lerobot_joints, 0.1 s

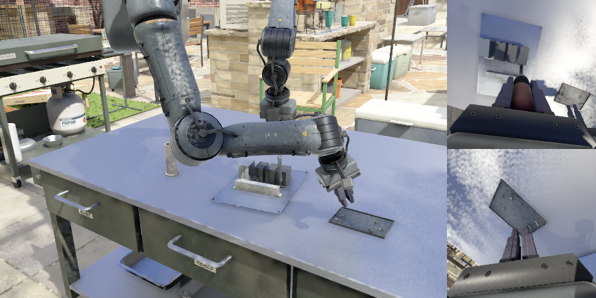R joints 13 28 -25 89 -53 -46 -25, 504 -189 74, 35 25 -90, -89 -22 -40, 10. L joints 92 -5 -121 101 -68 -5 81, 347 -8 179, 7 15 -99, 91 -41 0, 34. Torso joints 531. Base. Camera 212 -1180 601, -2 93 -36, 100 1 -3
{"right_j1.pos": 13.2, "right_j2.pos": 28.0, "right_j3.pos": -24.7, "right_j4.pos": 88.8, "right_j5.pos": -52.8, "right_j6.pos": -46.4, "right_j7.pos": -24.9, "right_grip.pos": 10, "left_j1.pos": 92.1, "left_j2.pos": -5.3, "left_j3.pos": -121.0, "left_j4.pos": 101.2, "left_j5.pos": -68.2, "left_j6.pos": -5.2, "left_j7.pos": 81.1, "left_grip.pos": 36, "t1.pos": 530.5, "forward.pos": 0.0, "left.pos": 0.0, "turn_left.pos": 0.0}

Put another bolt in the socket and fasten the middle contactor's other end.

{"right_j1.pos": 18.3, "right_j2.pos": 21.8, "right_j3.pos": -20.9, "right_j4.pos": 80.3, "right_j5.pos": -59.7, "right_j6.pos": -52.5, "right_j7.pos": -12.4, "right_grip.pos": 11, "left_j1.pos": 92.2, "left_j2.pos": -5.3, "left_j3.pos": -120.9, "left_j4.pos": 101.3, "left_j5.pos": -68.3, "left_j6.pos": -5.1, "left_j7.pos": 81.2, "left_grip.pos": 11, "t1.pos": 530.6, "forward.pos": -0.1, "left.pos": 0.1, "turn_left.pos": 0.0}
